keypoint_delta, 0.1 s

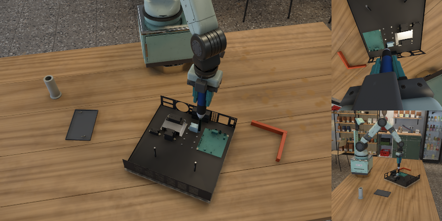R 104 694 630, 1 100 1, -92 0 40, 32. Camera 892, -2 76 64, 100 2 0

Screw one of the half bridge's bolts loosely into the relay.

R504501501469500513526500488
